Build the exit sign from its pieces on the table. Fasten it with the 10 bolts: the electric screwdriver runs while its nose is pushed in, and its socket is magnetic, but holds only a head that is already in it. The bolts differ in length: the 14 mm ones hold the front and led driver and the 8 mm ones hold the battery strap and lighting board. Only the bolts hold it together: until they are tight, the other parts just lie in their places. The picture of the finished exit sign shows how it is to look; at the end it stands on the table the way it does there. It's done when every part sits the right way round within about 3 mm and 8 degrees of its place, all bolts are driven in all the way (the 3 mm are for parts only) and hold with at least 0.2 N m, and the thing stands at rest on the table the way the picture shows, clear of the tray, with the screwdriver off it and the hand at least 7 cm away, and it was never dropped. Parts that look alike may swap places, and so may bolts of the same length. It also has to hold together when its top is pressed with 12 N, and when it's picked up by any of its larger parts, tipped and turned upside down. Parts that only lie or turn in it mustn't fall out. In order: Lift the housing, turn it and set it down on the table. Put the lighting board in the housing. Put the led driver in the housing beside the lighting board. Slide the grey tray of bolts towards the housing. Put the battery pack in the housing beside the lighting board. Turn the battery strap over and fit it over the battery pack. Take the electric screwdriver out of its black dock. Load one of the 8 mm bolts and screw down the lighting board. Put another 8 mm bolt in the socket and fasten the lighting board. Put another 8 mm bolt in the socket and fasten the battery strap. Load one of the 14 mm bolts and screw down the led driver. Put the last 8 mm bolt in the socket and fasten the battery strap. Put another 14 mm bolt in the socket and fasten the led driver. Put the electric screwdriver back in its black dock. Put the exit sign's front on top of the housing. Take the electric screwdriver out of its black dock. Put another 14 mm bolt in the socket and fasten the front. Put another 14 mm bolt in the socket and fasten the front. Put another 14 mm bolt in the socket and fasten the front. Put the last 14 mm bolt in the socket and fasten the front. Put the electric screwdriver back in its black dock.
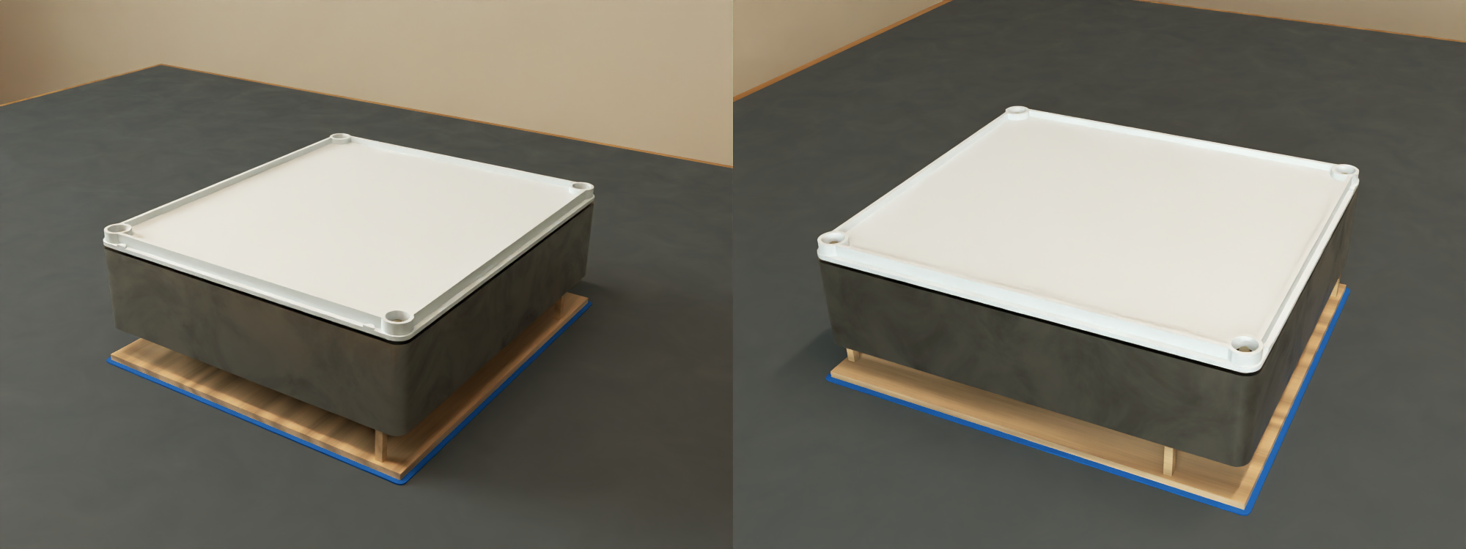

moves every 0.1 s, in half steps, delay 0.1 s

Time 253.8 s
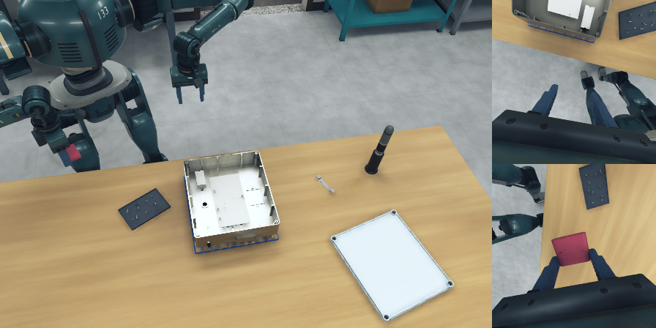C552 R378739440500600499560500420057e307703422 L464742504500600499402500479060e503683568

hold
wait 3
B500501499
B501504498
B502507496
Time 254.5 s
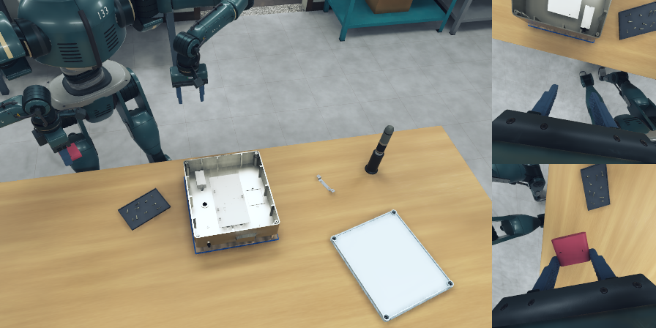C552 R378739440500600500560500420057e307703422 L464742504500600499402500479060e503683568

B503511493
B504514491
B505518489
B505520488
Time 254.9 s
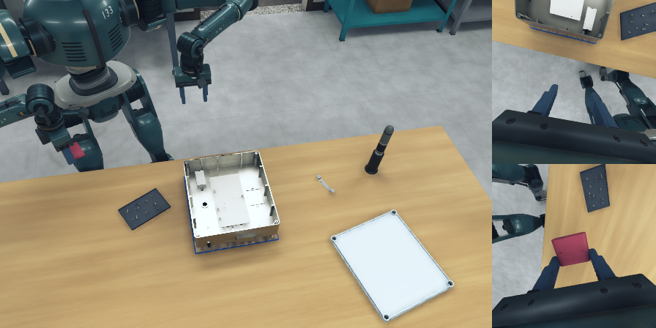C552 R381739441500600500558500419057e309703425 L467742504500600499402500481060e508683568

B506523486
B507526484
B508528482
B508530481
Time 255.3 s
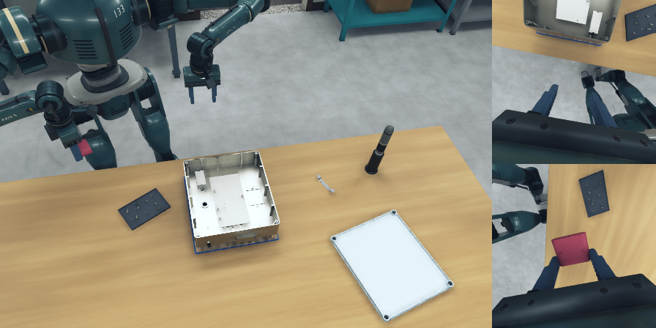C552 R386739445500600500555500416057e314703431 L475742503500600499401500485060e518683566

B509533480
B510535479
B510536477
B510537476
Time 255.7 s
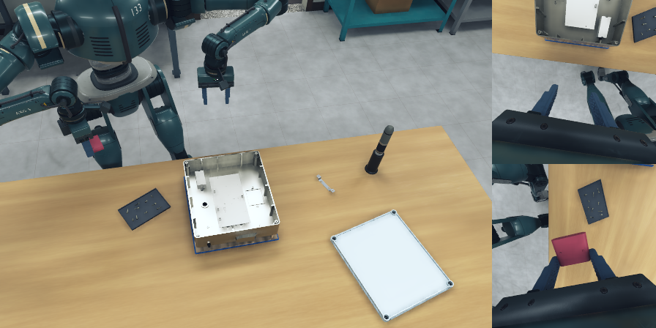C552 R394739449500600500550500413057e321703440 L486742503500600499400500491060e533683562

B511538476
B511539476
B511540475
B511540475
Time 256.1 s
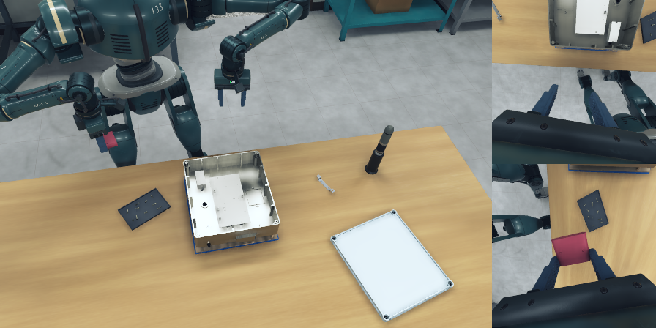C552 R402739453500600500544500410057e330703450 L497742501500600499400500497060e550683556

B511540475
B511540475
B511539476
B511538476
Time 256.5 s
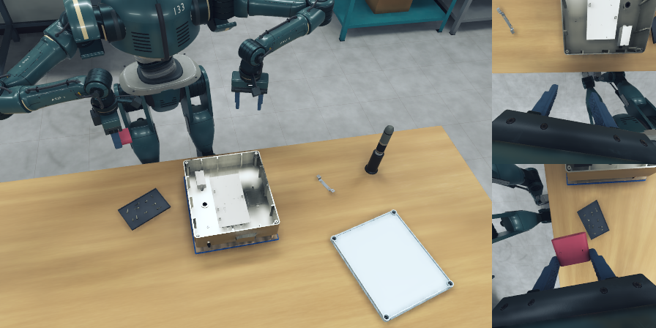C552 R414739458500600500537500407057e340703460 L513742497500600499400500505060e567683549

B510537477
B510536478
B509534479
B509532480
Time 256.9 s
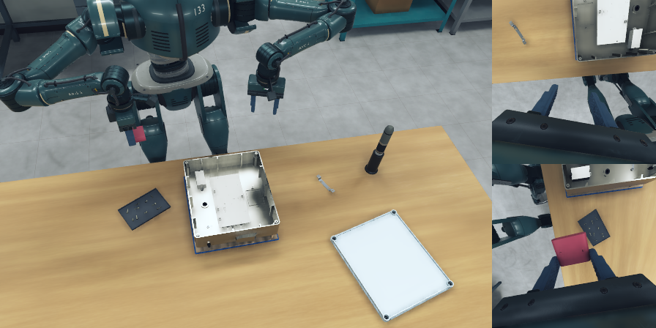C552 R424739461500600500530500405057e350703468 L525742493500600499401500512060e583683542

B508530481
B508527483
B507524485
B506522487
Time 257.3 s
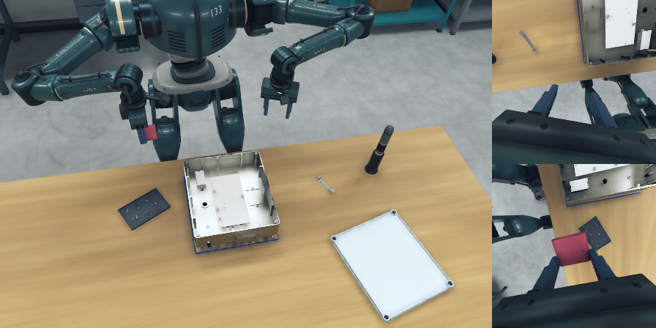C552 R432739463500600500525500403057e359703474 L535742490500600499402500518060e596683534

B505519488
B504516490
B503513492
B502510494
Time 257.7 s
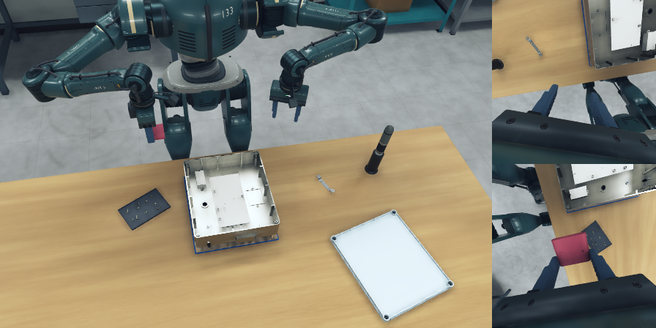C552 R437739464500600500521500402057e365703477 L541742487500600499402500521060e603683530

B502506496
hold
hold
hold
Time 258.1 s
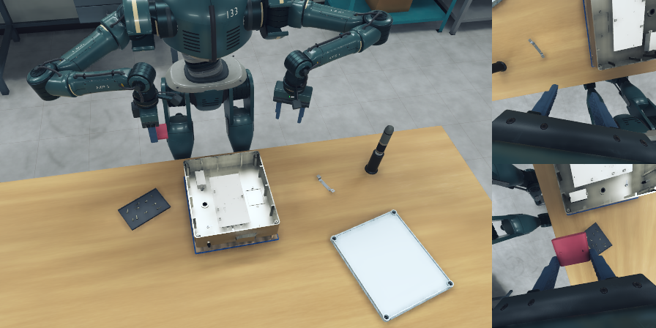C552 R439739464500600500520500402057e367703478 L543742486500600499403500522060e606683528

hold
hold
hold
hold
hold
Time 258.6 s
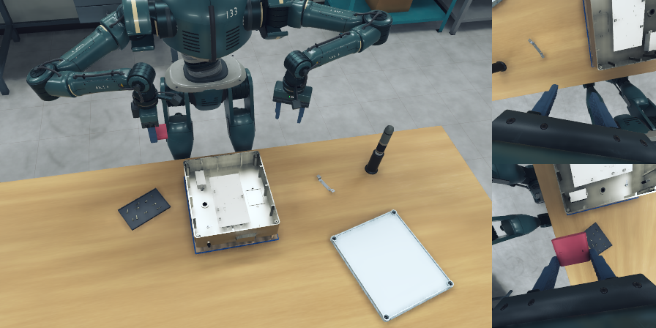C552 R439739464500600500520500402057e367703478 L543742486500600499403500522060e606683528

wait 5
R502500500
R514506497e511498489
R533514491e525496474
R556524485
R572530481
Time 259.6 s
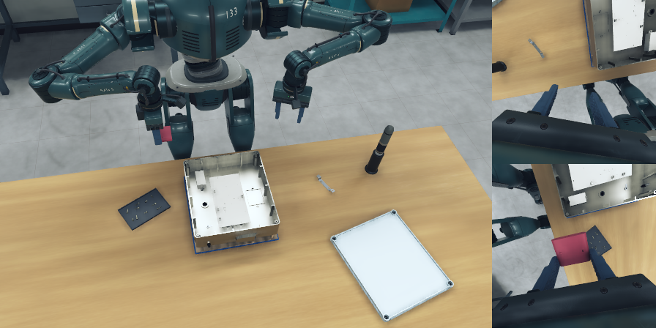C552 R442740464500600500520500402057e369703476 L543742486500600499403500522060e606683528

R582532480
R588534480
R590534480
R590534480
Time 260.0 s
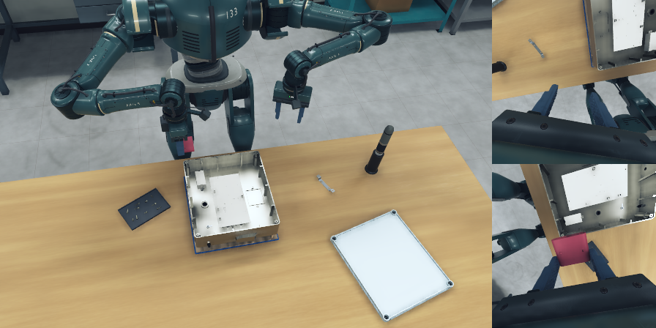C552 R459747459499600501520501402057e385708466 L543742486500600499403500522060e606683528

R590536480
R590536478
R588536478
R588534478
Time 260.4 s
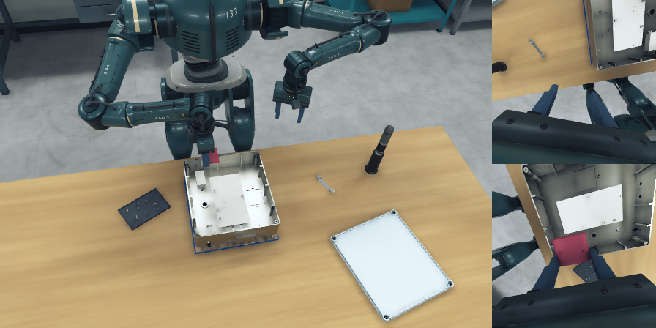C552 R480756454499600501520501402057e404713460 L543742486500600499403500522060e606683528

R588534478
R590534478
R590538480
R586542480498502498500
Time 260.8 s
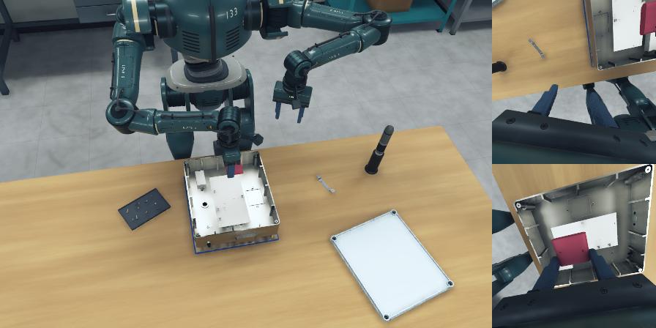C552 R499763450499600501520501402057e422716459 L543742486500600499403500522060e606683528

R574554483
R560562485
R539568488498500500500
R523568492
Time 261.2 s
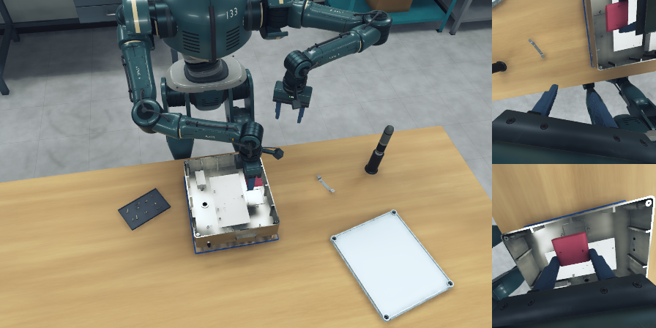C552 R514775446499600500519500402057e438718462 L543742486500600499403500522060e606683528

R510568497
R502564500
R500552500
R500536500
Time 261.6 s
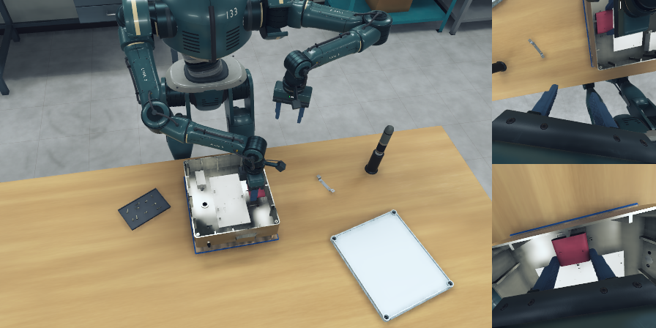C552 R516789446499600500519500402057e444723467 L543742486500600499403500522060e606683528

R500518500
R500506500
hold
hold
hold
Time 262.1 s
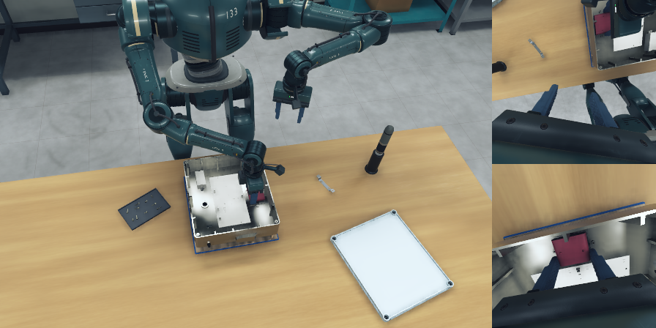C552 R516792446499600500519500402057e444725468 L543742486500600499403500522060e606683528

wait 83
R500502498
R500506496
R498508496500498498500
R498508498
R500510498
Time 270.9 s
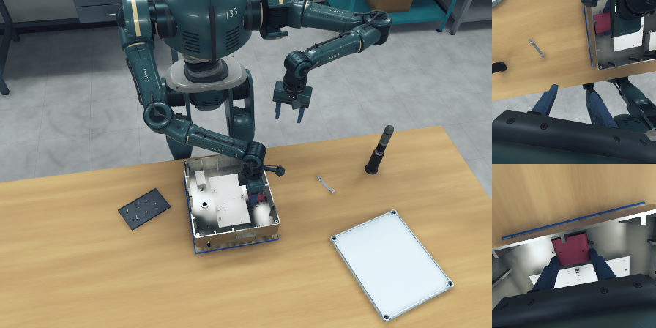C552 R516793445500600500520500402057e444726468 L543742486500600499403500522060e606683528

R502510498
R500500500
hold
hold
